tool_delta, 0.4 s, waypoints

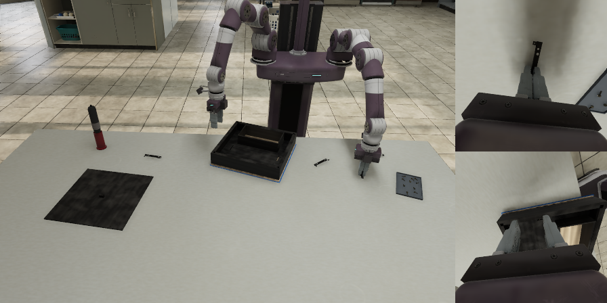R -47 720 1282, 0 100 0, 40 0 92, 46. L 575 861 1105, 0 100 0, 95 0 -32, 6. Base. Camera 877, 0 56 83, 100 0 0

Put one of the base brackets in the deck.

R501500500501500501500 L500500500500500500496
